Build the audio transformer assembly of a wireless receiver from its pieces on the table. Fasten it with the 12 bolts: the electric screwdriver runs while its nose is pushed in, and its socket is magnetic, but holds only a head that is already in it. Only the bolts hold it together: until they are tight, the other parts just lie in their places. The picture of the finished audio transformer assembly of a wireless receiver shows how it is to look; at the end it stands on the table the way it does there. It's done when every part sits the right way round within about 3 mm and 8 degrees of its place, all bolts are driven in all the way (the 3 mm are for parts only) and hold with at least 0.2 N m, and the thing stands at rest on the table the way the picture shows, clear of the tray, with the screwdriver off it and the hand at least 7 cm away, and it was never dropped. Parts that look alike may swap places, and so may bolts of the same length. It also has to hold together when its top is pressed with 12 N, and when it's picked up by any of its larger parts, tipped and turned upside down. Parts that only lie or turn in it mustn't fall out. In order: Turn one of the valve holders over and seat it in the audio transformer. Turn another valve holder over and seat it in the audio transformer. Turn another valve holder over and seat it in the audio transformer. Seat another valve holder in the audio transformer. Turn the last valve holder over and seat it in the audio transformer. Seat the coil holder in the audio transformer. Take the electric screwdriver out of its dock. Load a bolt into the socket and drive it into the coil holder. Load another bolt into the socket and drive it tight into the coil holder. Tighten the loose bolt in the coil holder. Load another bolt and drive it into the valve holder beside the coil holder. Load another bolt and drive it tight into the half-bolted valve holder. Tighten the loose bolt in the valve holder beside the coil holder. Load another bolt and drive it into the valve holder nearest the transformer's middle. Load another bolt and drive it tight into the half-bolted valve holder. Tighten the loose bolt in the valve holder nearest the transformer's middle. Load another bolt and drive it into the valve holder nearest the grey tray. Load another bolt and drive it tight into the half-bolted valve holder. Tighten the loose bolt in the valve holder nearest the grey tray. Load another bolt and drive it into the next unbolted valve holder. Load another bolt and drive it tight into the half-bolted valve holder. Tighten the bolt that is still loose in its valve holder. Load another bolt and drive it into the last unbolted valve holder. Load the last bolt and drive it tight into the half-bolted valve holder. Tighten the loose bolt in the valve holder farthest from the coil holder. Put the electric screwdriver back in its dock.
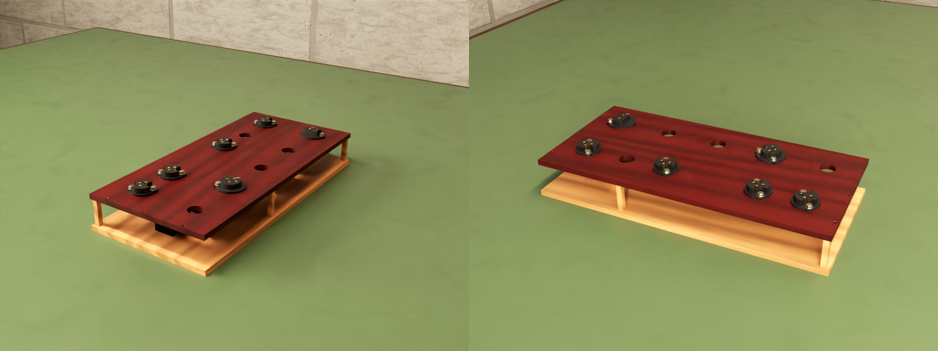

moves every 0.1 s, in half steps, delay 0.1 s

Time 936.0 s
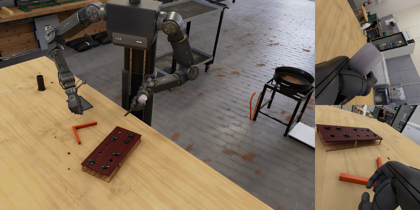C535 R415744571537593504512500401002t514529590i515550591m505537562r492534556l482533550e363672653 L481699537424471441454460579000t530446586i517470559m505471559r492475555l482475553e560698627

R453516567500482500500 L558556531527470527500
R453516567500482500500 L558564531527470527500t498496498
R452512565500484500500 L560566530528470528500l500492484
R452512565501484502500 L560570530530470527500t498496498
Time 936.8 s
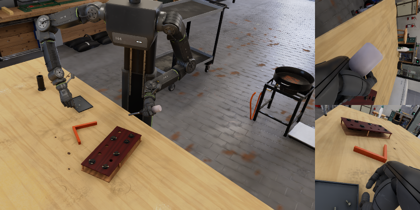C535 R398750595535593513533500406002t514529590i515550591m505537562r492534556l482533550e355656658 L503720546460477411452423541000t529446586i517470559m505471559r492475555l482475553e558696645

R463512555500486500500 L549558526525474523500t499498499r499490489
R471508544500488500500 L541544519520478517500
R480504531 L529530512514484511500t499497499
R490500516500494500500 L517516507508492507500
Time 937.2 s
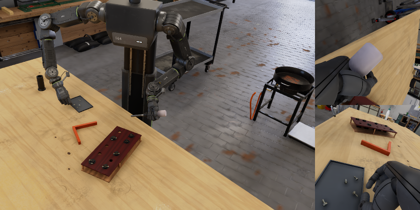C535 R391752604534593515541500409002t514529590i515550591m505537562r492534556l482533550e356655664 L511730550475485404458413524000t530447586i517470559m505471559r492474555l482475553e557695649

hold
hold
L500498500503500501500t498496498
L500498500
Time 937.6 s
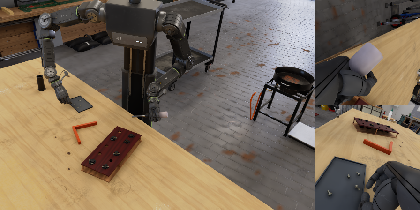C535 R389752607534593516544500410002t514529590i515550591m505537562r492534556l482533550e356655664 L514733551481488403460410519000t530447587i517470559m505471559r492474555l482475553e557694650

Lt498496497
Lt499497498
Lt500498499m500492489
Lt500499499
hold
Lt499498499
hold
Lm500492490
Lt498497498r499491488
Ll501491485
Lt498496498
hold
Lt499498499
hold
Lt500499499l500492485
hold
Lt499498499
hold
Lt499497498l500492485
hold
Ll499492485
Lt499496498m499492490r499490489
hold
R503500501
R510504502 Lt498496498
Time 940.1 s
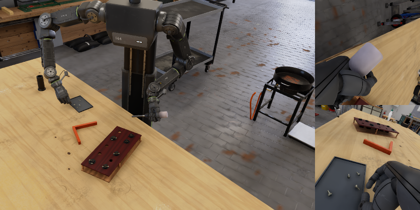C535 R389752606534593516544500410002t514529590i515550591m505537562r492534556l482533550e356655664 L513733551481489403461410518000t529446586i517470559m504471558r493475555l482475553e557694650

R520508499500502500500
R529514499
R530516498
R522516500
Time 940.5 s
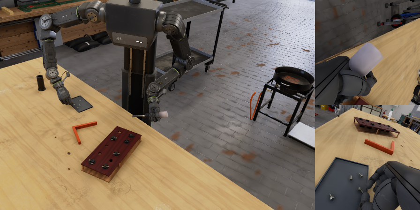C535 R393754606534593516543500410002t514529590i515550591m505537562r492534556l482533550e356656664 L513733551481489403461410518000t529446586i517469559m504471558r493474555l482475553e557694650

R513514500 Lt499495497
R505514502 Ll500492485
R503512501t500502500i500498500 Lm500491491
R502510499t500504500i500496500 Lt498495497
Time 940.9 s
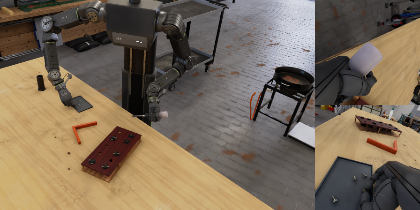C535 R395757606534593516543500410002t514529590i515550591m505537562r492534556l482533550e357659664 L513733551481489403461410518000t529446586i517469559m504471558r493474555l482475553e557694650

R502506499i500495500
Rt500504500i500495500 Lm500492490
R501502502i500496500 Lt499497498
Rt500503500i500496500 Lt500499499
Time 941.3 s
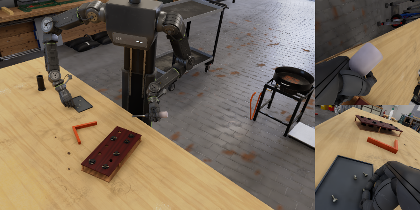C535 R395758606534593516543500410000t514533590i516546592m505537562r492534556l482533550e358660664 L514733551481489403461410518000t529446586i517469559m505471559r493474555l482475553e557694650

Rt500503501
Rt500500499i500498499m500500499r500500499l500500499
Rm500500498r500500498l500500498
Rm500500498 Lt499497498
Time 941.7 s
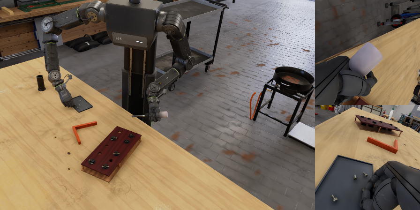C535 R395758606534593516543500410000t514534590i516544592m505537562r492534555l482533550e358660664 L513733551481489403461410518000t530447586i517470559m505471559r493474555l482475553e557694650

Ri500499499m500500498r500500498l500500498
R501496502 Lt498497498
R502490504
R502480504m500500499 Lt498496498
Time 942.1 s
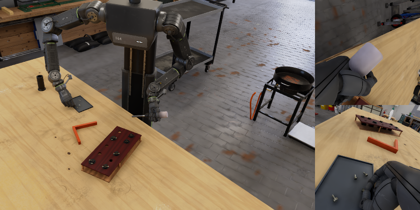C535 R395757606534593516543500410000t514533590i516544591m505537559r492534553l482533548e358660664 L513733551481489403461410518000t529446586i517470559m505471559r493474555l482475553e557694650

R503474501
R503470501 Lt499498499l501491485
R502472499 Lt500499500
R503480501
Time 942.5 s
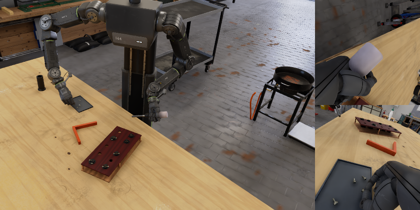C535 R395753606534593516543500410000t514533590i516544591m505537559r492534553l482533547e357657664 L513733551481489403461410518000t529446586i517469559m505471559r493474555l482475553e557694650

hold
Lt499498499
Ll500492485
R500498500t501501500 Lt499497498
hold
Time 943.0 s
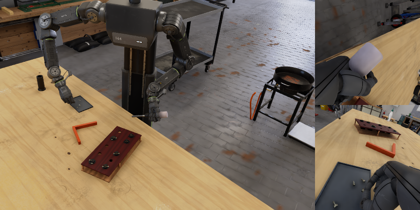C535 R395752606534593516543500410000t514533590i516544591m505537559r492534553l482533547e356655664 L513733551481489403461410518000t530447587i517470559m505471559r493474555l483475553e557694650

hold
Lt498496498l499492485
hold
Lt498496497
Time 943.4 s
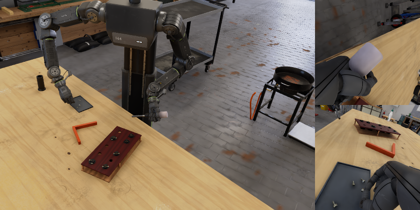C535 R395751606534593516543500410000t515533590i516544591m505537559r492534553l482533547e356655664 L513733551481489403461410518000t530446586i517470559m505471559r493474555l482475553e557694650

hold
hold
hold
Lt499496498
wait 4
Li502491489l500492485
Lt498495497m500492489
Lt499497498
Rt499502499 Lt499499499
Lt500499500
hold
Li501491488
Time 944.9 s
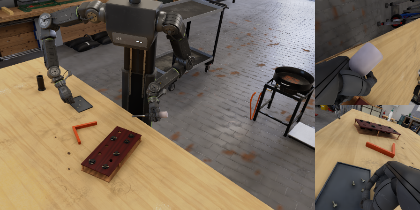C535 R395752606534593516543500410000t514533590i516544591m505537559r492534553l482533547e356655664 L513733551481489403461410518000t530446586i517469559m505471558r493474555l482475553e557694650

R503498501r500501499 Lm500492490
R514494502502500499500t501501500 L499504503t499498499
R531490500504498495500 L496508502
R560484494509494491500m500500499 L492518502
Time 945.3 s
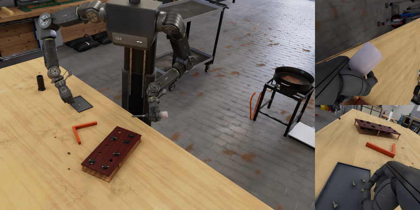C535 R395751606534593516543500410000t514533590i516544591m505537559r492535552l482533547e356654664 L513733551481489403461410518000t530447587i517469559m505471558r493474555l482475553e557694650

R587478489512492489500 L487524502t498497498
R604478485517492489500t500502499l500501499e499518458 L485530501
R616482481518492491500 L484532499l500491485
R622494475517496494500 L487528500501500502500t499498499
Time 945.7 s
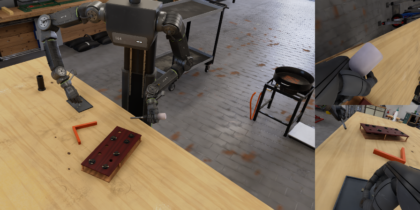C535 R405749606538590522546503411000t515533590i516544591m505537558r492535552l482533547e355656660 L512736551481489403461410518000t530447587i517469559m505471558r493474555l482475553e554696649

R626506469515502499500 L488524504m499492490r498491488
R625512463511508503500 L491516505
R623512455509516509500 L493510504i501491488
R618508450504524512500 L494504501
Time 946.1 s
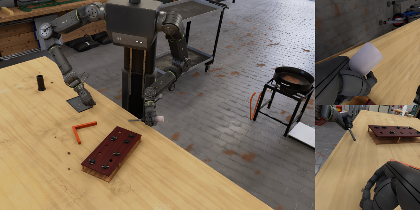C535 R426749602540586532548510413000t514533590i516544591m505537558r492535552l482534546e359667652 L509741551481488403461410518000t529447586i517469559m505471558r492475555l482475553e551697648

R615504448499532516500 L494502501
R605498446495538516500 L495502503
R593492445492544515500 L493504504r499490489
R581492447489546513500 L495504503
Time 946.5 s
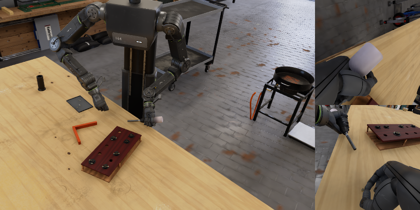C535 R448750592538588528533516407000t514534590i516544591m505537558r492535552l482534546e373684651 L508742552481489403461410518000t529447586i517469559m504471558r492475555l482475553e550698648

R570496453488546511500 L496504502t499497498m500492490
R561504457486546507500i500498500 L496504502
R555512458485546506500 L495504503
R551518463485544506500 L495504503t499496498l500492485
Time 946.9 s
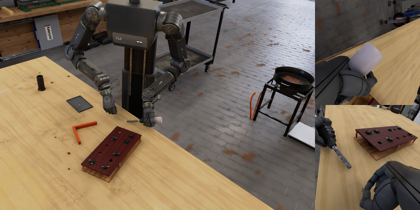C535 R461749583538592512506511401000t514534590i516544591m505537558r492535552l482534546e391697655 L507743552481489403461410518000t529447586i517469559m504471558r492475555l482475553e549698648

R545522466485540506500 L496504505
R536524475488532504500 L497504504
R527526482490522503500 L497504504t498496497
R516528492494514501500i500498499 L496502502
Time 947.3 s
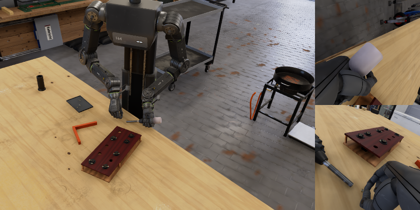C535 R468752576537593497485503401000t514534590i516544592m505537558r492535552l482534546e410703660 L506744552481489403461410518000t529446586i517469559m504471558r492475555l482475553e549698648

R505528497
R501524502 L496500500t499498499
R501518502 L496502500t500499500
R499514503
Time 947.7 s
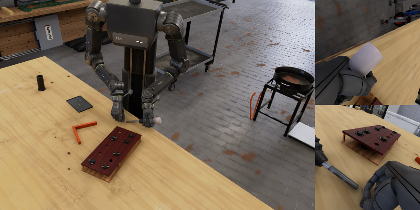C535 R471756574536593491477500403000t514534590i516544592m505537558r492535552l482534546e416703661 L506744552481489403461410518000t529446585i517469559m504471558r492475555l482475553e548698648

Lr499490489
R498506501
hold
Ll499492485
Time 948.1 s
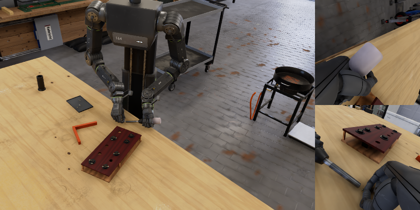C535 R471758574536593491477500403000t514533590i516543591m505537558r492535552l482534546e416703661 L505745552481489403462409518000t530447586i517469559m505471558r492474555l482475553e548698647

hold
Lt498497498
Lm500491491
hold
Lt499498499
Lt500499499
Lm500492490
Ll500491485
hold
Lt499498499i500491488
hold
Lt498497499
Li501491488
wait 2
Rt500503500i500498499 Lt499497498r499491488
Rt501504499i501497498m500500499r500500499 L497498504t499496498
Rm500500498r500500498l500500499 L496498505
Ri501496498l500500498 L493498504
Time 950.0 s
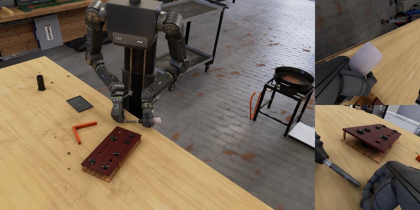C535 R471758574536593491477500403000t515534590i516543591m505537557r492535551l482534546e416703661 L505745552481489403462409518000t529446586i516469559m505471559r493475555l482475553e548698648

R498502501m500500498r499500498 L490500503
Rm500501498 L489502501
Rr500501498 L490502503t499496497e500504491
Rr500501499 L490502503m499492490e506504486
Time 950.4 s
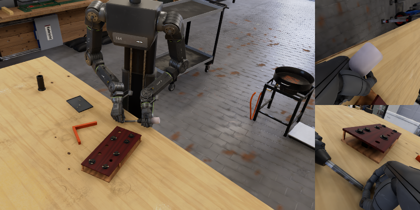C535 R471758574536593491477500403000t515534590i517543591m505537555r491535549l482534545e416703661 L504745553481489403462409518000t529446586i516469559m505471559r493475555l482475553e547699648

L489502505t499495497
Rl500501499 L488502506e503504487
L488500506
L488500504i502492488
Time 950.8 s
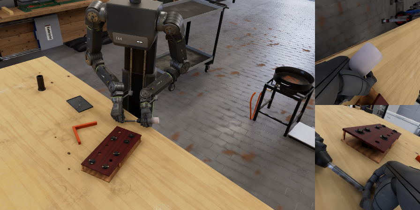C535 R471758574536593491477500403000t514533590i517543591m505538554r491536548l481535544e416703661 L503745554480489403462409518000t529445586i516469559m504471559r493475555l482475553e549699646

R500504500 L489500501l499492485
Lt498496497
Lt499498499
Lt499499499
hold
L500500500t499499499m500492490
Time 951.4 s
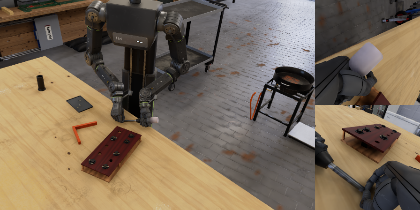C535 R470758575536593491477500403000t514533590i517543591m505538554r491536548l481535544e416703661 L502745554479489403462409518000t530446586i517469559m504471559r493475555l482475553e549699645

Ri500497499 L504498500l500491485
Rt500502499i500499499 L508496498
Rt500499500i500501500 L513494498i501491488
L516494496r499490489
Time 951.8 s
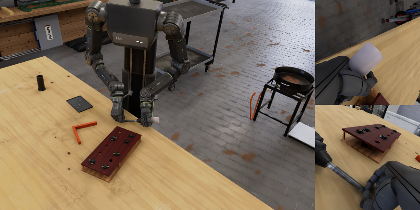C535 R470758574536593491477500403000t514533590i516544591m505538554r491536548l481535544e416704661 L503745554480489403462409518000t530447586i517470559m505471559r493475555l482475553e550699645

Rt500498500i500502500 L520490494499498498500
L516492496
Rt500498501 L511492499
Rt500497501 Li501491488
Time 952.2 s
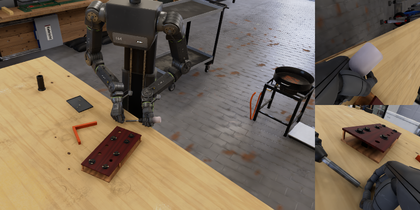C535 R470759574536593491477500403000t514533589i516545591m505538554r491536548l481535544e416704661 L506743553480489403461410518000t530447586i517469559m505471559r493474555l482475553e551698645

Ri500501501
Rt500497502 Ll499492485
Lt499498499
hold
Ri500501501 Lt499497499m500492489
Rt499497502
Ri500502501
Lt499496498i500491488
hold
Lt498496497m500492490
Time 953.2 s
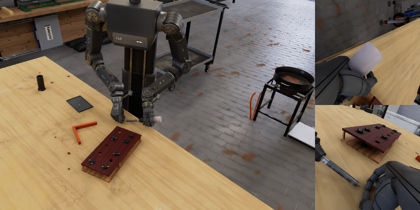C535 R470758574536593491477500403000t514531589i517546591m505538554r491536548l481535544e416704661 L506743553481489403461410518000t530447587i517469559m505471558r493474555l482475553e552698646

Rt499497502 Ll500491485
Ri499501501 Lr498491489
Li501491487
Lt499496498
hold
R499504503t500497502i500500501
Ri501500500 Li502491488
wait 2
Lr499490489
Rt499496502 Lt499499499m499492490
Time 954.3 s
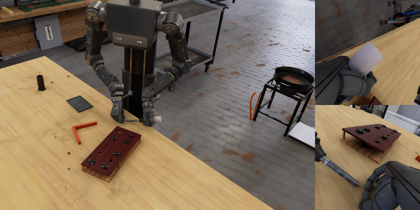C535 R470758574536593491477500403000t514531590i517546592m505538554r491536548l481535544e416704661 L506743553481489403461410518000t529446586i517469559m505471558r492475555l482475553e552698646

hold
Lt500499499
hold
L502498499
R501502502 L504494498t499498499
R501498502 L505488497r499490489
R501494502 L510476497499502498500
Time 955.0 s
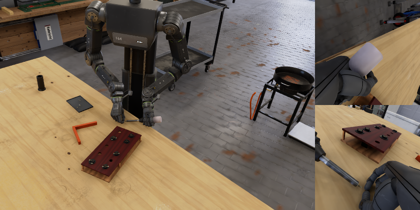C535 R470758574536593491477500403000t514531590i517546592m505538554r491536548l481535544e416704661 L506743552481489403461410518000t530447586i517470558m504471558r492474555l482475553e552698646

R501488502t499494502i499502500 L511464495498504496500t498497499m500492490
R499482498499498503500t499495501 L502448486493508490500
R498478492499496503500t500500499i499504500m500499502r500500502l500500501 L488436477485514483500
R494474483497494504500t501503499m500499505r500498503 L473428469479518477500t499498499
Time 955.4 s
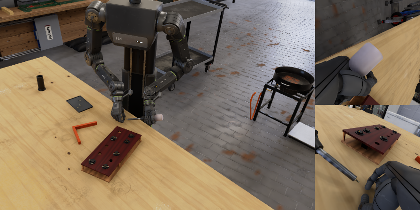C535 R471757574536593491477500403005t513525592i516548592m505538554r491536548l481535544e416704661 L508737551478488403459411521000t529447586i517470558m504471558r492474555l482475553e555697646

R490472476496492505500m500500505r500499502l501498503 L464424465477522473500
R486468469495490507500m500500505r500498503l500499503 L458422461476524470500i501491488
R486466464493490508500i499500500m500500504r500498503l501498503 L453422461476526470500
R487466462494488510500r500499503l501499503 L451418462474526471500
